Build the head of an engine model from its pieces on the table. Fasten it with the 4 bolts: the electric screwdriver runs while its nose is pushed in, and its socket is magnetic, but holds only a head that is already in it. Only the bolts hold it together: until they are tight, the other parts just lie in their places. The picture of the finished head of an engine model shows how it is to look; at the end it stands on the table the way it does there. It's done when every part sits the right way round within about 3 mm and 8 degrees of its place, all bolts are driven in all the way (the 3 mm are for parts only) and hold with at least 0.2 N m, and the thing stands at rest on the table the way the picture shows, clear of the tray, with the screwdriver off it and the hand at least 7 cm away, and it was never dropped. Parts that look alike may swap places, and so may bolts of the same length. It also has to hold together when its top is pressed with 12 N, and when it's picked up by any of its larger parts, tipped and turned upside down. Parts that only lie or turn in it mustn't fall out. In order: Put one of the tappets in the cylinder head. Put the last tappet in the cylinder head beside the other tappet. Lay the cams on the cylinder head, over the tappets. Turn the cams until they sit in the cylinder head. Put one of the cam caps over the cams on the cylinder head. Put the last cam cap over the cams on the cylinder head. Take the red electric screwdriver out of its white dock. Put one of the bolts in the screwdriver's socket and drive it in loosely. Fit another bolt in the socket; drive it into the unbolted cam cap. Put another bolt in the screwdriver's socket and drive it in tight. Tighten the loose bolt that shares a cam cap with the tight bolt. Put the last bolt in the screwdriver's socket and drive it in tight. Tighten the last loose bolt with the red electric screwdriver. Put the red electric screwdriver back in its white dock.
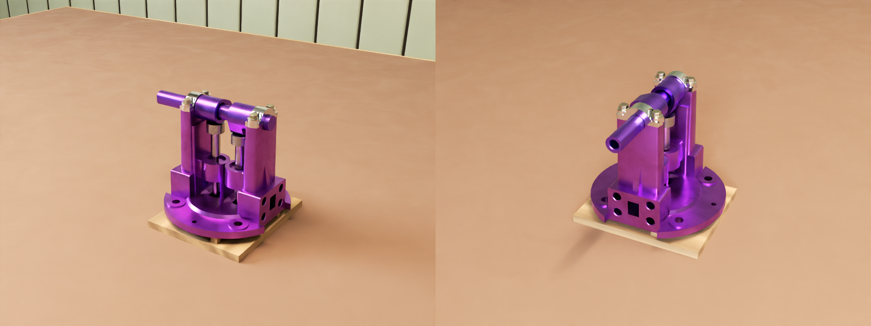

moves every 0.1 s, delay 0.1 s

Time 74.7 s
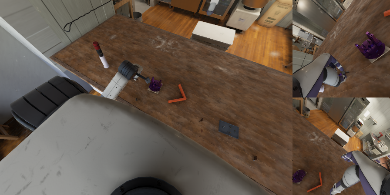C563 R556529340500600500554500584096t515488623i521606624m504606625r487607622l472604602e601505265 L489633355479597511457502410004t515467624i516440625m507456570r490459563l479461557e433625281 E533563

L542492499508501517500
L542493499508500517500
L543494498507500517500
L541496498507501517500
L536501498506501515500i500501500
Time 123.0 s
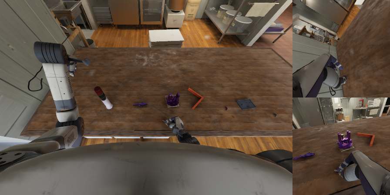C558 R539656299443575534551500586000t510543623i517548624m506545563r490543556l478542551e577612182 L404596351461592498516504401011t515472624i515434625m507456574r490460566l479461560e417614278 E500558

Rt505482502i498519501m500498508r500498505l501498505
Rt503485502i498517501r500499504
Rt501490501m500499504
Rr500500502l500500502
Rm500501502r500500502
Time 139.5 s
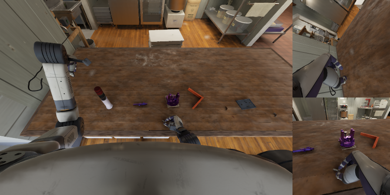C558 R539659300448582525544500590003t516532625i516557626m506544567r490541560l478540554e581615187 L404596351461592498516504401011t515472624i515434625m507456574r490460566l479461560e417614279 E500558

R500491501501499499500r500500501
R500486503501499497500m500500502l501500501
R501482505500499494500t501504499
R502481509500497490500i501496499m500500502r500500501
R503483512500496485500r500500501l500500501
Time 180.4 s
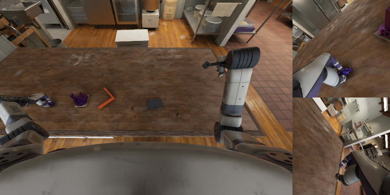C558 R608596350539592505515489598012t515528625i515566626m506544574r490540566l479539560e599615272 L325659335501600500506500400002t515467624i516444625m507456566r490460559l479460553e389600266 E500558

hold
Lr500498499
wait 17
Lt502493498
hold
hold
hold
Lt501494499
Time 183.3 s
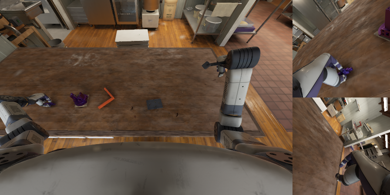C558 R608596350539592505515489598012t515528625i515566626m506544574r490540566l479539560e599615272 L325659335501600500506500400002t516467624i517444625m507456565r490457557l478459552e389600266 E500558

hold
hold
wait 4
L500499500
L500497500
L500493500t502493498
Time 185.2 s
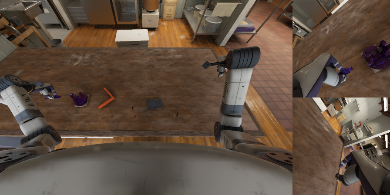C558 R608596350539592505515489598012t515528625i515566626m506544574r490540566l479539560e599615272 L351638339503598480513480403001t516466624i517444625m507456565r490457557l478459552e398609265 E500558

L546484509490497502500
L545487509489497503500
L541493508490497504500
L535498507492498504500
L524506505494499502500
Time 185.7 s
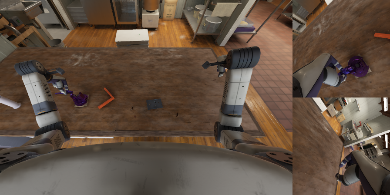C558 R608596350539592505515489598012t515528625i515566626m506544574r490540566l479539560e599615272 L374630343500593463521464409001t516466624i517444625m507456565r490457557l478459552e405611271 E500558

L512510503497499501500
L505511501
L502508500
hold
hold
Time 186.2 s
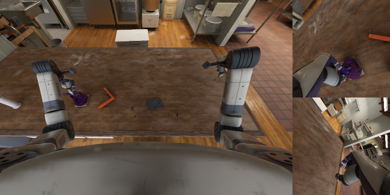C558 R608596350539592505515489598012t515528625i515566626m506544574r490540566l479539560e599615272 L382634344498591458523459412001t516466624i517444625m507456565r490457557l478459552e408613272 E500558

hold
Lt500493498
hold
hold
hold
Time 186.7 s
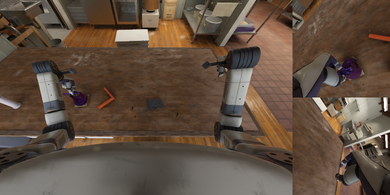C558 R608596350539592505515489598012t515528625i515566626m506544574r490540566l479539560e599615272 L381635344498591458523459411001t516466624i517444625m507456565r490457557l478459552e408613272 E500558

hold
Lt501493498
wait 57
L500501500499501502500
L501502500499503504500
L501503500
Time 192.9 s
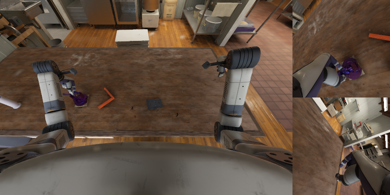C558 R608596350539592505515489598012t515528625i515566626m506544574r490540566l479539560e599615272 L381635344496590457523459412001t516466624i517444625m507456565r490457557l478459552e408613272 E500558

L500503500500501502500
L500503500
L501503500
hold
L501501500
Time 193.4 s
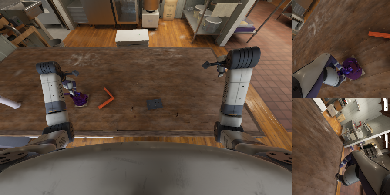C558 R608596350539592505515489598012t515528625i515566626m506544574r490540566l479539560e599615272 L382636344493590457522460411001t516466624i517444625m507456565r490457557l478459552e408614271 E500558

L501500500
L501500500
L501500500500500498500
L500501500500500496500
L499501500501500495500
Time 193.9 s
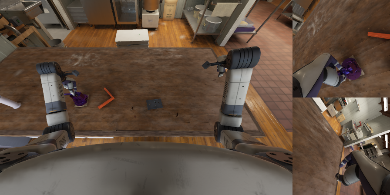C558 R608596350539592505515489598012t515528625i515566626m506544574r490540566l479539560e599615272 L382637344495590457521459411001t516466624i517444625m507456565r490457557l478459552e409614271 E500558

L499501500501500494500
L500502500501500495500
L500502500500500498500t502493498
L500502500
L500502500
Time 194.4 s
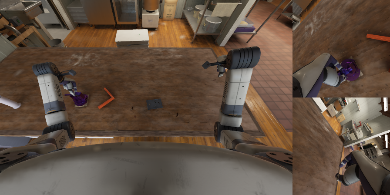C558 R608596350539592505515489598012t515528625i515566626m506544574r490540566l479539560e599615272 L382638344501591458518459411001t516466624i517444625m507456565r490457557l478459552e409613272 E500558

hold
hold
hold
hold
hold
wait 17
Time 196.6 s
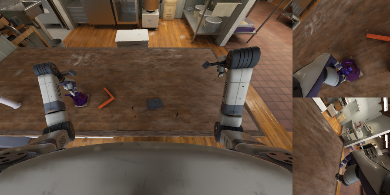C558 R608596350539592505515489598012t515528625i515566626m506544574r490540566l479539560e599615272 L382638344501591458518459411001t516466624i517444625m507456565r490457557l478459552e409614272 E500558

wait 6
Lt501493498
hold
hold
hold
Li500505498
hold
hold
Li501505499
hold
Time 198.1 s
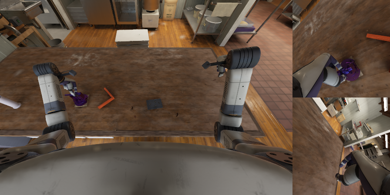C558 R608596350539592505515489598012t515528625i515566626m506544574r490540566l479539560e599615272 L382638344501591458518459411001t515466624i516444625m507456565r490457557l478459552e409614272 E500558

Li501506499
Li501507498
hold
hold
hold
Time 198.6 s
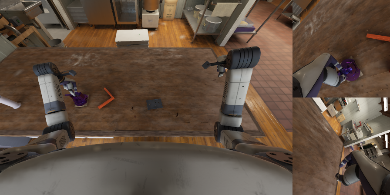C558 R608596350539592505515489598012t515528625i515566626m506544574r490540566l479539560e599615272 L382638344501591458518459411001t515465624i516444626m507456565r490457557l478459552e409614272 E500558

hold
Lt501495499i500505499
Lt500498500i500502500
Lt500501500i500499500
Lt500503500i500497500
Lt501505500i500495500
Lt500514500i499485499m500501503r500500502l501502502
Lt500515500i499487499m500502504r500503504l501502503
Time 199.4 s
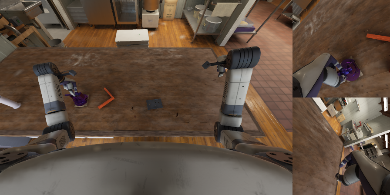C558 R608596350539592505515489598012t515528625i515566626m506544574r490540566l479539560e599615272 L382638344501591458518459411004t515468624i516441626m507456565r490457557l478459552e409614272 E500558

Li499492499m500501507r500503504l500501502
Lt500500501m500500506r500501503l500500502
Lm500499505r500500502l500500502
Lt500495500m500500502r500500502
Lm500499502r500500502l500500502
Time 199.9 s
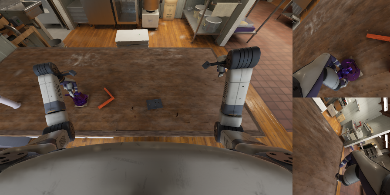C558 R608596350539592505515489598012t515528625i515566626m506544574r490540566l479539560e599615272 L382638344501591458518459411021t515479625i515429625m507457573r490460562l478460556e409614272 E500558

Lr500500502
Lr500500502l500500502
Lr500500502
hold
Ll501500501
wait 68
L500497500
L500494501
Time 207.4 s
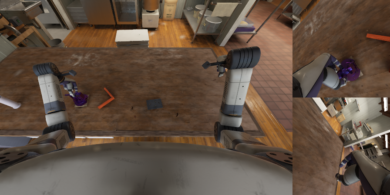C558 R608596350539592505515489598012t515528625i515566626m506544574r490540566l479539560e599615272 L382638344501591458518459411018t515476624i515429625m507456574r490460566l479461559e409614272 E500558

L500488501
L500482501t500497500i500504500
L499481501502500501500t500496500
L498483500505500502500i500504500
L497488498509501504500
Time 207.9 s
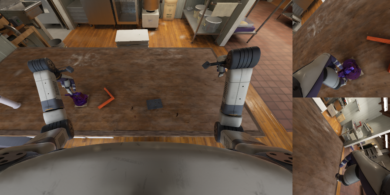C558 R608596350539592505515489598012t515528625i515566626m506544574r490540566l479539560e599615272 L382631345500591459519460410015t515474624i515432625m507456574r490460566l479461559e407612273 E500558

L495491496513501506500t500494499i501506499m500500497r500500497l500500498e505512482
L495495494515501507500i501506499
L494497493516501508500t500495499m500500497r500500497l500500497
L494499493516501508500t500503501i499497501m499500502r500500502l500500502
L493500493517501507500r500500502l500500502
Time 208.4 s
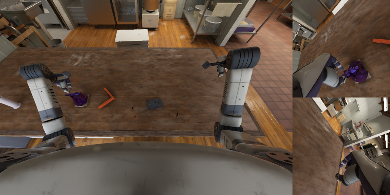C558 R608596350539592505515489598012t515528625i515566626m506544574r490540566l479539560e599615272 L379627344491597479520481404006t515468623i516438624m507456572r490460563l479461558e409618263 E500558

L492501493517501507500
L492502493516501507500m500500501r500500501l500500501
L492503493516501508500
L493505493516501508500
L493506493517501508500
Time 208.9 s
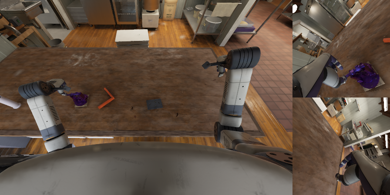C558 R608596350539592505515489598012t515528625i515566626m506544574r490540566l479539560e599615272 L374628341476596513518517403011t515472624i515434625m506456574r490460566l479461560e416625246 E500558

L493507494517501508500
L494507495516501507500
L495509496515501507500
L496511498513501506500
L497513500510501504500
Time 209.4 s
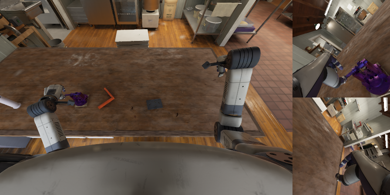C558 R608596350539592505515489598012t515528625i515566626m506544574r490540566l479539560e599615272 L370631339464584540512547412011t515472624i515434625m506456574r490460566l479461560e424629230 E500558

L498514503505500502500
L499514505
L500511505
L500507503
L499503501
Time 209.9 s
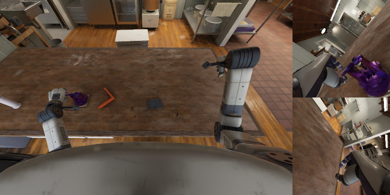C558 R608596350539592505515489598012t515528625i515566626m506544574r490540566l479539560e599615272 L369638340461579548509555417011t515472624i515434625m506456574r490460566l479461560e426629227 E500558

hold
L500500500
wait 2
Lt500495500i500505500
hold
Lt500495500i501506500
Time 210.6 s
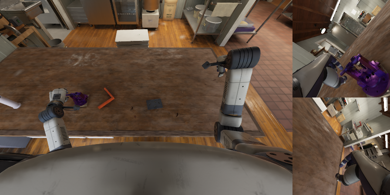C558 R608596350539592505515489598012t515528625i515566626m506544574r490540566l479539560e599615272 L369638341461579548509555417010t515471624i515435626m506456574r490460566l479461560e426629227 E500558

Lt500496500i501506500
Lt500496500i501505500
Lt500496500i501506500
Lt500499499i500503499
Lt500495498i501507497m500500499r500500499l500500499
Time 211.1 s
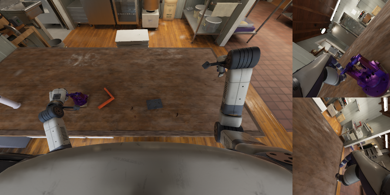C558 R608596350539592505515489598012t515528625i515566626m506544574r490540566l479539560e599615272 L369638341461579548509555417001t515465625i516442626m506456574r490460566l479461560e426629227 E500558

Lt500491497i501510496m500500497r500500497l500500497
Lt501488496i502512495l501500497
Li502512496m500500497r500500497
Lm500500497r500500497l501499498
Lt501490497m500500497l501500498
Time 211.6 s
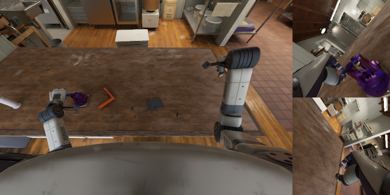C558 R608596350539592505515489598012t515528625i515566626m506544574r490540566l479539560e599615272 L369638341461579548509555417000t515464624i516443625m506456571r490460563l479461557e426629227 E500558

Lm500500497r500500497l500500498
L500500500m500500497r500500497l500500498
L500500501497500500500m500500497l500500498
L500500501493500500500m500500497r500499497l500499498
L500499502488500499500m500500497l500499498e497500516
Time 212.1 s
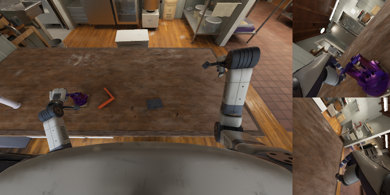C558 R608596350539592505515489598012t515528625i515566626m506544574r490540566l479539560e599615272 L369638341461580545509553415000t515464624i516443626m506456566r490460559l479460553e426629228 E500558

L500499503485500498500m500500497
L500499503483500498500m500499498r500499499l500499499
L500499503483500498500l500499499
L499499503483500498500r499498499
L499499503482500498500
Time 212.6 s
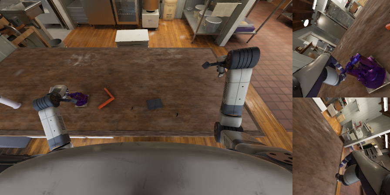C558 R608596350539592505515489598012t515528625i515566626m506544574r490540566l479539560e599615272 L369638341463591521511527404000t515464624i516443626m506455563r490459556l478458551e421628238 E500558

L500500503482500498500
L500500503483500498500
L499500503483500497500
L499500503483500498500
L500500503483500498500
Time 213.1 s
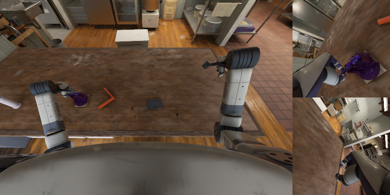C558 R608596350539592505515489598012t515528625i515566626m506544574r490540566l479539560e599615272 L369638342467594491511494401000t515464624i516443626m506455563r490457556l478458551e412623251 E500558

L500500503483500498500
L500500503483500498500t502490497
L500501503482500498500
L500501503483500498500
L499501503483500498500
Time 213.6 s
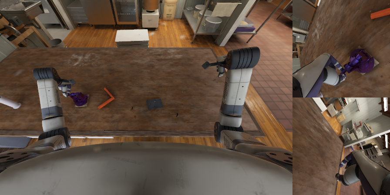C558 R608596350539592505515489598012t515528625i515566626m506544574r490540566l479539560e599615272 L369638342470587461510462408000t515464624i516443626m506455563r490457556l478458551e406615265 E500558

L500501502486500498500
L500500501490500499500
L500500501495500499500
L500500500
L500500500500500500500
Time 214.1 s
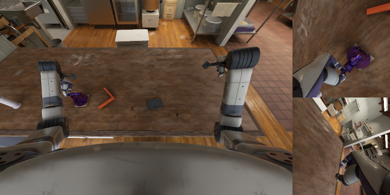C558 R608596350539592505515489598012t515528625i515566626m506544574r490540566l479539560e599615272 L369638342472579445509445417000t515464624i516443626m506455563r490457556l478458551e404608275 E500558

hold
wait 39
Lt501494498i501507498
Lt500499500i500501500
Lt500502500i500498500
Lt500504500i500496500
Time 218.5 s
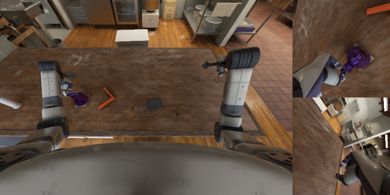C558 R608596350539592505515489598012t515528625i515566626m506544574r490540566l479539560e599615272 L369638343472579445509445417001t515465624i516442626m506455563r490457556l478458551e404608275 E500558

Lt500507500i499493500m500500502r500501501l500501501
Lt500507500i499493499m500499504r500503503
Lt500504500m500501505r500502506l501502505
Lt500501500i500498500m500502507l501501504
L500499499502500500500r500500503l501502504
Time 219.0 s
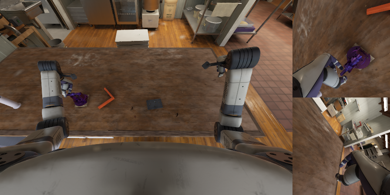C558 R608596350539592505515489598012t515528625i515566626m506544574r490540566l479539560e599615272 L369638343472579445509445417012t515472624i515435625m506455567r490460559l478460553e404608275 E500558

L500499499505500501500i500501500m500501505r500500502l501501503
L501499498510500501500m500500502r500500502
L501500498515500502500m500500502l500500502
L501499497518500502500r500500502e508518474
L500499496518500502500r500500502l500500501
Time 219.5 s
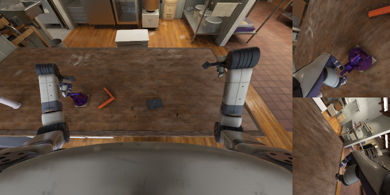C558 R608596350539592505515489598012t515528625i515566626m506544574r490540566l479539560e599615272 L369638342471585456510457410011t515472624i516435625m507457573r490460564l479461558e405612269 E500558

L500499496518500502500r500500502l500500501
L500500497518500502500
L500500497519500502500
L501500497519500502500
L501500496518500502500m500500501
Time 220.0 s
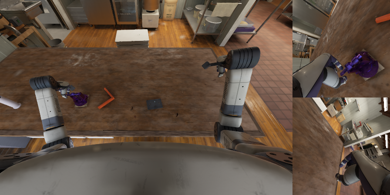C558 R608596350539592505515489598012t515528625i515566626m506544574r490540566l479539560e599615272 L369638342467594488511491401011t515472624i516435625m507457574r490460566l479461559e410621254 E500558

L500501496518500502500
L500501497519500502500
L501501497519500503500
L501501497518500503500
L500502497518500502500
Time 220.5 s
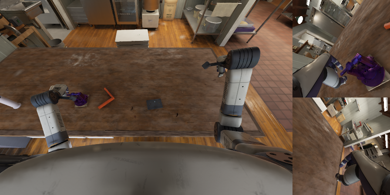C558 R608596350539592505515489598012t515528625i515566626m506544574r490540566l479539560e599615272 L369638341464591520511526404011t515472624i516435625m507457574r490460566l479461559e420627239 E500558

L500502497517500502500
L500502497514500502500
L500501498510500501500e508502489
L500500499505500500500
L500500500
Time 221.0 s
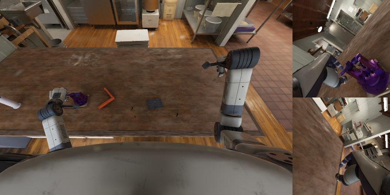C558 R608596350539592505515489598012t515528625i515566626m506544574r490540566l479539560e599615272 L369639341461582543509550414011t515472624i516435625m507457574r490460566l479461559e426629229 E500558

hold
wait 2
Lt500496500i500503500
hold
Lt500496500i500504500
Lt500496500i500504500
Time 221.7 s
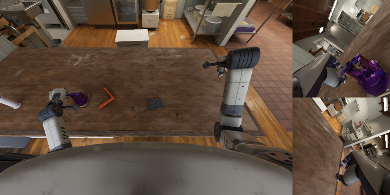C558 R608596350539592505515489598012t515528625i515566626m506544574r490540566l479539560e599615272 L369638341461581545510552415007t515469624i516437625m507457574r490460566l479461559e426629229 E500558

Lt500496500i500504500
Li500504500
Lt500496500i501504500
Lt500496500i500499500
Lt500498499i501503499
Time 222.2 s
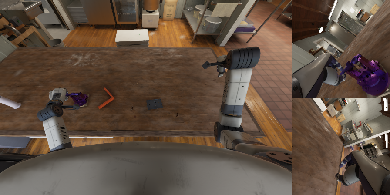C558 R608596350539592505515489598012t515528625i515566626m506544574r490540566l479539560e599615272 L369638341461580545510552415001t515465624i516441626m507457574r490460566l479461559e426629229 E500558

Lt500494498i501508498m500500498r500500498l500499499
Lt501491496i502512496m500500497r500500497l501500497
Lt501490497m500500497l501499497
Lt501489497i502512496m500500497r500500497
Lm500500497r500500497l501499498
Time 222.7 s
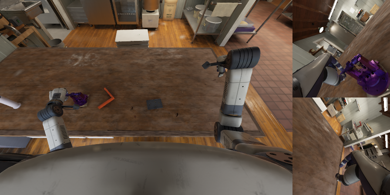C558 R608596350539592505515489598012t515528625i515566626m506544574r490540566l479539560e599615272 L369638341461580545510552415000t515464624i516442625m507457572r490460563l479461556e426629229 E500558

Lm500500497l500500498
Lm500500497r500500497l500500498
L500500500499500500500m500500497l500500498
L500500501495500500500m500500497r500499497l500499498
L500500502490500499500m500500497l500499498
